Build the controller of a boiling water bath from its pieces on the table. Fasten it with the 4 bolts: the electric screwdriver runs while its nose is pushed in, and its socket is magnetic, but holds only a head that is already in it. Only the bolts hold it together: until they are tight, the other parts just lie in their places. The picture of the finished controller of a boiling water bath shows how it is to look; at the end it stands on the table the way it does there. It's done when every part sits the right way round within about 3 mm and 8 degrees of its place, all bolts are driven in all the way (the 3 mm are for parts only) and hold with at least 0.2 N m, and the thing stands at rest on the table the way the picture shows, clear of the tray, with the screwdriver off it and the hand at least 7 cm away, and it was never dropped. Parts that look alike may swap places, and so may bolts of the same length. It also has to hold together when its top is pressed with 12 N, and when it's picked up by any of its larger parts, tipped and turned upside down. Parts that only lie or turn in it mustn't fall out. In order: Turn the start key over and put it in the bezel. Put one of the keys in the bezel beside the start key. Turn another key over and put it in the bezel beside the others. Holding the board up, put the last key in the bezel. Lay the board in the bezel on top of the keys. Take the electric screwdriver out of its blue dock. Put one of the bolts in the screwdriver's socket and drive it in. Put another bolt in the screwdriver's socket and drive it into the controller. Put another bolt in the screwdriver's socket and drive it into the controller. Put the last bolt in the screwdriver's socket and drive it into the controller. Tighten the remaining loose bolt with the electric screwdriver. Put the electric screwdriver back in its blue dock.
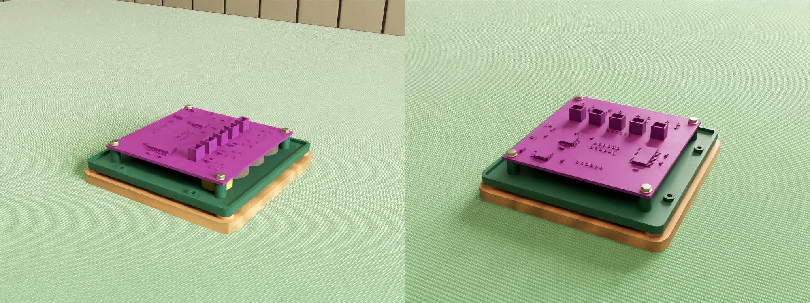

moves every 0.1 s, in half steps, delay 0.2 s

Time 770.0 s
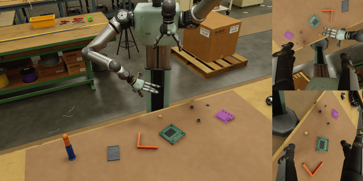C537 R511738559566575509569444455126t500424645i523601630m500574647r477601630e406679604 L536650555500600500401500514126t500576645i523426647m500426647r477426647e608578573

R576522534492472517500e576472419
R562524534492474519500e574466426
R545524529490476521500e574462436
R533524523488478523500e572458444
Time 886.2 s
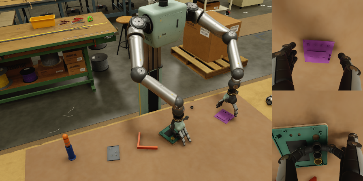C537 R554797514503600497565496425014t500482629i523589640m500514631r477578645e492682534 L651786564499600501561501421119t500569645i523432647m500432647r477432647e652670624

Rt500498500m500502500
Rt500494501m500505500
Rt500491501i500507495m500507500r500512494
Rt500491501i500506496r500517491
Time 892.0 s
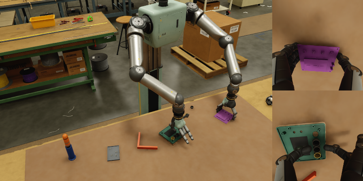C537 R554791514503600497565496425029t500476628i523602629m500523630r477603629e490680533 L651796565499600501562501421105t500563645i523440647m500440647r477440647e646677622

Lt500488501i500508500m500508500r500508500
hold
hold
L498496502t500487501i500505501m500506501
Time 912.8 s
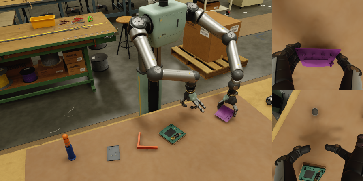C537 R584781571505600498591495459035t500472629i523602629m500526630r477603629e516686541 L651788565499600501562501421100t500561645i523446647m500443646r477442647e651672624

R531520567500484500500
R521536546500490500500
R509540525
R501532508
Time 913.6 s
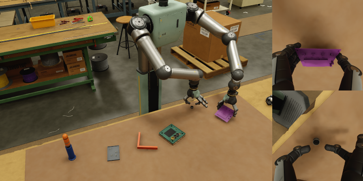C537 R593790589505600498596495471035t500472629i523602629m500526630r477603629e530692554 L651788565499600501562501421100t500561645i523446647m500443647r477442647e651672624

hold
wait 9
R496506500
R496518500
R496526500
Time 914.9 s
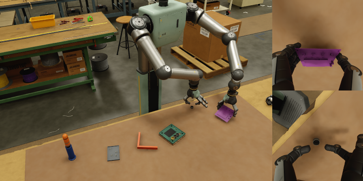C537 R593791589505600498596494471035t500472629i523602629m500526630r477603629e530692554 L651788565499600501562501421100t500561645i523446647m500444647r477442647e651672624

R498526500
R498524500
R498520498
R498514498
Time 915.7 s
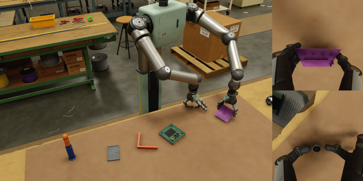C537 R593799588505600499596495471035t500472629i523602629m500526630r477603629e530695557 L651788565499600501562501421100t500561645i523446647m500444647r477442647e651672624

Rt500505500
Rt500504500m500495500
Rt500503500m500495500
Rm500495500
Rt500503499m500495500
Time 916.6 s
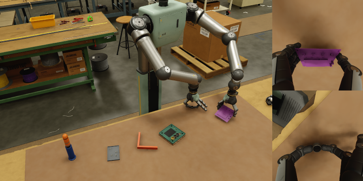C537 R593799588505600498596494471019t500479629i523602629m500516631r477603629e530695557 L651788565499600501562501421100t500561645i523446647m500444647r477442647e651672624

R496494500t500503498i500494505r500494505
R496486500t500505498i500494505m500494497r500494505
R498478500i500494505r500494505
R498474500i500493505r500493505e505486489
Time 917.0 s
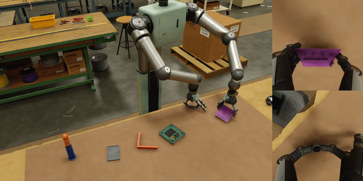C537 R593798588505600498596494471018t500479629i523597634m500515630r477597634e530695557 L651788565499600501562501421100t500561645i523446647m500444647r477442647e651672624

R496476500t500504499i500493505r500493505
R498480500
R498488502i500495503r500495503 Lr500509501
Ri500497502r500497502
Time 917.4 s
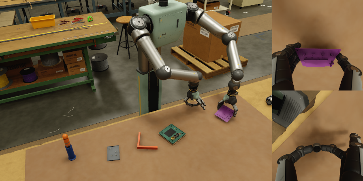C537 R593793588505600498596494471018t500479629i523590639m500515630r477590639e530693554 L651788565499600501562501421100t500561645i523446647m500444647r477442647e651672624

Ri500497501
Ri500498501r500498501
Ri500498501r500499500
Ri500496502
Rr500498501
Rr500496502
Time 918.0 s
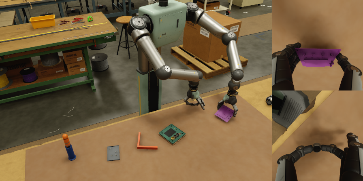C537 R593793588505600498596494471018t500479629i523584643m500515630r477585642e530692554 L651788565499600501562501421100t500561645i523446647m500444647r477442647e651672624

Ri500497501
hold
Ri500497501r500498501
Rr500498501
R496494500
R496480500
R496464496r500499500
R490446483500504500500
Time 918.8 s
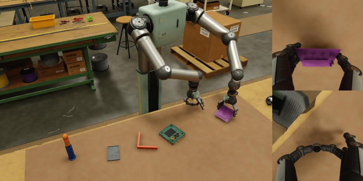C537 R593792588505600498596494471018t500479629i523578645m500515630r477580645e530692554 L651788565499600501562501421100t500561645i523446647m500444647r477442647e651672624

R482438466500508500500r500499500
R472454443500518500500r500499500
R462476424500528500500
R455492414500530500500e443482460
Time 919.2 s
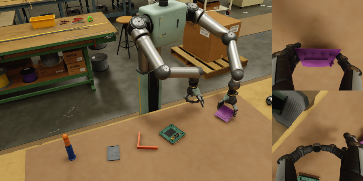C537 R592784586506600498595494469018t500479629i523578645m500515630r477579645e527689549 L652788565499600501562501421100t500561645i523446647m500444647r477442647e651672624

R455500414500528500500
R457502414500526500500
R455500416500528500500
R455498416500528500500
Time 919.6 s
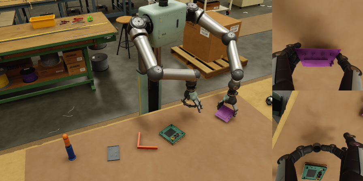C537 R582779566505600497586494449018t500479629i523578645m500515630r477578645e515685540 L651788565499600501562501421100t500561645i523446647m500444647r477442647e651672624

R455500416500528500500
R457500418500526500500
R455500414498528500500e458482484
R457500416498528498500
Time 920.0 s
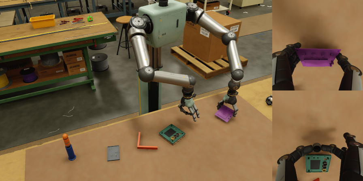C537 R573779548504600496573494432018t500479629i523578645m500515630r477578645e502683536 L651788565499600501562501421100t500561645i523446647m500444647r477442647e651672624

R457504418500528498500
R462508428500526500500m500494497
R469514437500524500500
R479528458500516500500
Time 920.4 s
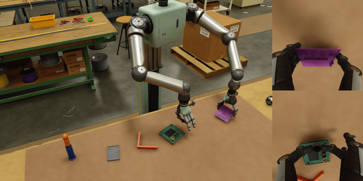C537 R564780529504600495557494418018t500479629i523578645m500515630r477578645e492680533 L651788565499600501562501421100t500561645i523446647m500444647r477442647e651672624

R487540477
R495536494
R496526502
R498512502
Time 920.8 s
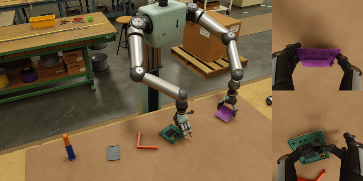C537 R559786519503600495547495412018t500479629i523578645m500515630r477578645e491681534 L651788565499600501562501421100t500561645i523446647m500444647r477442647e651672624

hold
hold
hold
hold
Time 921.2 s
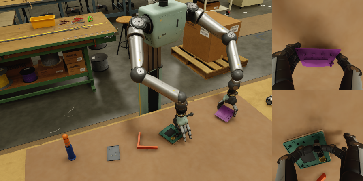C537 R559790519503600495547494412018t500479629i523578645m500515630r477578645e492683535 L651788565499600501562501421100t500561645i523446647m500444647r477442647e651672624

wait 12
R498504502
R498510502
R498512502
R498510500
R498506502
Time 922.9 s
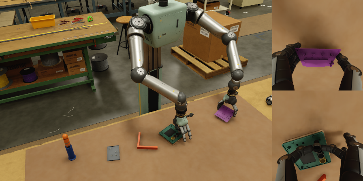C537 R559792519503600495547494412018t500479629i523578645m500515630r477578645e492683535 L651788565499600501562501421100t500561645i523446647m500444647r477442647e651672624

hold
hold
R498498500
hold
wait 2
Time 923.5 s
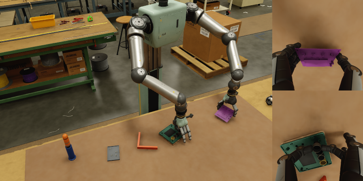C537 R558793519503600495547494412018t500479629i523578645m500515630r477578645e492684536 L651788565499600501562501421100t500561645i523446647m500444647r477442647e651672624

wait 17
R498502502
R498504500e510498499
R500506502
R500506502
R498508504
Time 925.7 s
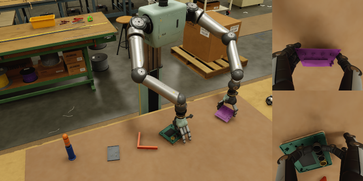C537 R558794518503600495547494412018t500479629i523578645m500515630r477578645e493684536 L651788565499600501562501421100t500561645i523446647m500444647r477442647e651672624

R498506502
R498504502
R498502502
R498502502
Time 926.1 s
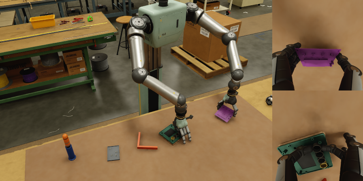C537 R558796518503600495547494412018t500479629i523578645m500515630r477578645e494684536 L651788565499600501562501421100t500561645i523446647m500444647r477442647e651672624

R500502502
R500502502
R498498502
Rm500493497
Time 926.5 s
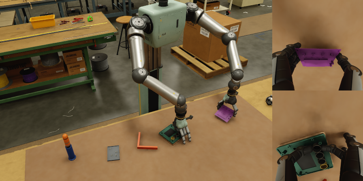C537 R558797518503600495547494412018t500480629i523578645m500515630r477578645e494685536 L651788565499600501562501421100t500561645i523446647m500444647r477442647e651672624

hold
hold
hold
hold
hold
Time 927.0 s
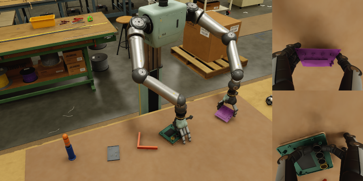C537 R558797519503600495547494412018t500480629i523578645m500515630r477578645e494685536 L651788565499600501562501421100t500561645i523446647m500444647r477442647e651672624

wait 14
Rt500503499
hold
hold
Rm500494497
R500498500t500501500m500497499
Rt500499500m500500501
Rm500501500
Rt500499500
R498498502t500499500m500501499
Rt500498500m500502500 Lm500507501
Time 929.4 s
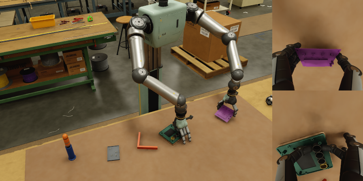C537 R558796518503600495547494412020t500479629i523578645m500516631r477578645e494685536 L651788565499600501562501421100t500561645i523446647m500444647r477442647e651672624

Rt500495500i500505498m500506500r500505498
Rt500495500i500513493m500506500r500514492
Rt500497500i500514492m500504500r500517491 Lm500506501
Rt500499500i500513491r500516490
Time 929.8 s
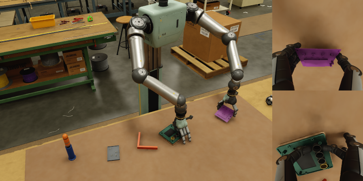C537 R558796518503600495547494412025t500476629i523579645m500519630r477579644e494685536 L651788565499600501562501421099t500561645i523446647m500444647r477442647e651672624

Ri500512491r500511492
Rt500501500i500509493
Rt500502500i500507495r500504496 Li500501501
hold
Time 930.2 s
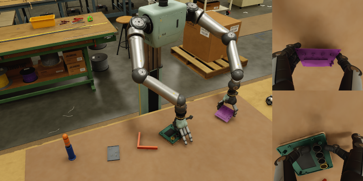C537 R558796518503600495547494412031t500474629i523595635m500523630r477598633e494685536 L651788565499600501562501421100t500561645i523446647m500444647r477442647e651672624

Rr500503497
R500496502r500502498 Li500502500
R500492502
R500486500
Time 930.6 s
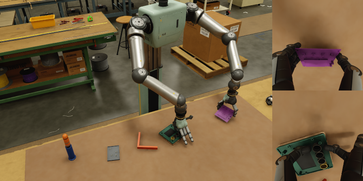C537 R558796518503600495547494412029t500475628i523603629m500523630r477599633e494685536 L651788565499600501562501421100t500561645i523446647m500444647r477442647e651672624

R498482500 Li500501500
R498480500r500503498
R498480502
R500484502r500504496
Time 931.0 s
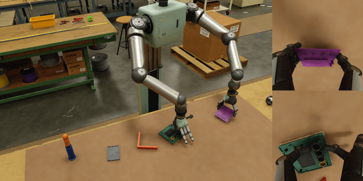C537 R558794518503600495547494412029t500475629i523602630m500523630r477598633e493684536 L651788565499600501562501421100t500561645i523447647m500444647r477442647e651672624

R500490502r500503497
hold
hold
hold
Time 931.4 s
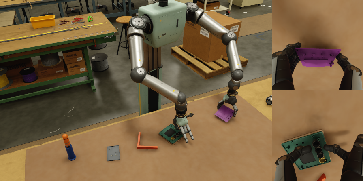C537 R558791518503600495547494412029t500475629i523602630m500523630r477601630e492683535 L651788565499600501562501421100t500561645i523446647m500444647r477442647e651672624

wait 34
Lm500507501
hold
hold
hold
hold
hold
hold
hold
hold
hold
hold
hold
hold
hold
hold
hold
hold
hold
hold
hold
hold
hold
hold
hold
hold
hold
hold
hold
Li500501500
hold
hold
Li500501500
Li500500501
Li500500501
Li500501500
hold
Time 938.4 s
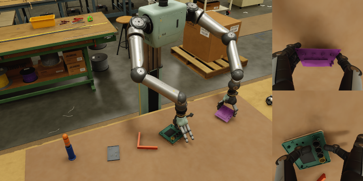C537 R558791518503600495547494412029t500475629i523602630m500523630r477602629e492683535 L651788565499600501562501421099t500561645i523446647m500444647r477442647e651672624

hold
hold
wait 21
R498496502 L498494502
R500480502 L498478502
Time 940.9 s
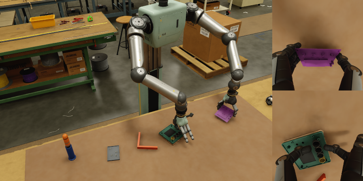C537 R558791518503600495547494412029t500475629i523602630m500523630r477602629e492683535 L651788565499600501562501421099t500561645i523446647m500444647r477442647e651672624

R500462502502502498500t500502500m500498500 L496460502500502502500
R505440506505504491500t500501500m500499500 L484444498497510510500
R505428512510504483500t500502500i500499501m500496499r500498502 L469438493494518519500
R510426517523508467500t500504499i500495504m500494498r500494505 L456442487487530532500
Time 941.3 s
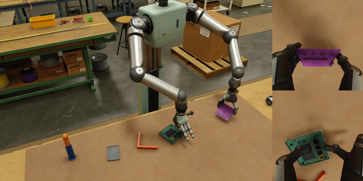C537 R559786518504600496546494412028t500476629i523602630m500522630r477602629e490681534 L651783564498600501561502420099t500561645i523446647m500444647r477442647e653669625

R510434521533512454500i500492506r500494505e412482503 L446454482482540542500
R513434523539512448500t500504499m500495499r500494505 L441458478479544545500
R515434525540512445500t500503499i500494505m500497499r500494505 L437458477475544545500
R517436524543510447500t500500501i500508494m500503502r500506495 L436460481468542544500
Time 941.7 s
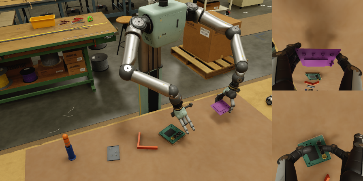C537 R561772522526596509540498408020t500479628i523597634m500517629r477598633e475676533 L642772561477597495542506410099t500561645i523446647m500444647r477442647e658664629

R517436526543510449500t500499501 L436462483466538542500
R517434528545508449500i500506495 L436462481462536542500
R517436528547506449500i500503497 L435460479458534543500
R519438526549506450500 L437462479456532541500i500500499
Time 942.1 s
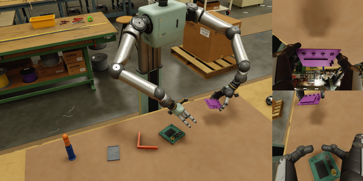C537 R566755528564569534534515407020t500480629i523601631m500518630r477601631e460676538 L625762555441580487508490401099t500561645i523446647m500444647r477442647e659665630

R521440526547504453500e504532518 L435462479454528539500
R519446526544502457500i500503497 L436462481452524539500
R517454524538500462500 L436462483450520538500i500503501m500506501
R512466519529500471500 L434462481446518538500
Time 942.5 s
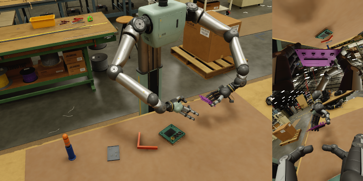C537 R571741533583528549540533414021t500480629i523600632m500519631r477602629e456682542 L611754550417553481493458410099t500561645i523446646m500444647r477442647e656669629

R507478513518500482500 L434464483446514538500
R503490510511500491500 L432462481446508538500
L435462477446504536500
L440464480449500534500
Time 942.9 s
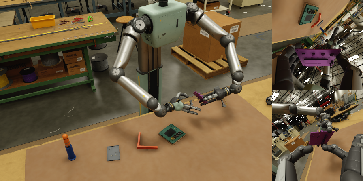C537 R573734537585503552547541421021t500480629i523600631m500519631r477602629e458688546 L596745545404519479500425434099t500561645i523447647m500444647r477442647e650677627

R500498502 L444470486457498529500
L459478490468496522500
L475486495479496514500
L488492501
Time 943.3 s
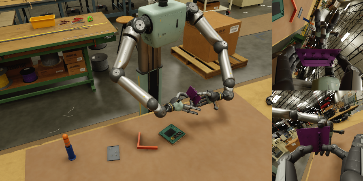C537 R573734536585502552547541422021t500480629i523600631m500519631r477602629e459689546 L583738540403489478519408465099t500561645i523447647m500444647r477442647e640688625

hold
L500498504500500502500
hold
L500498502500500500500
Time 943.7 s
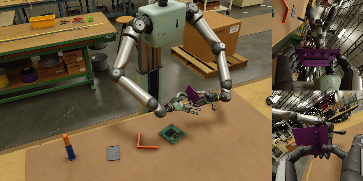C537 R573734537585502552547541422021t500480629i523600631m500519631r477602629e459689546 L581736540404483478523407471099t500561645i523447647m500444647r477442647e636691624

hold
L500498504
Li500501500
hold
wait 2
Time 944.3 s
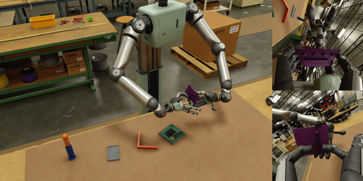C537 R573734537585502552547541422021t500480629i523600631m500519631r477602629e459689546 L581736540404483478524407471099t500561645i523447647m500444647r477442647e636691624

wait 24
Lt500489502
hold
hold
hold
hold
hold
hold
hold
hold
hold
hold
hold
hold
hold
hold
hold
hold
hold
hold
hold
hold
hold
hold
Lm500507501
R505502506498498498500
R511506509497496494500
R517508512499496494500
R524504518
R522500516
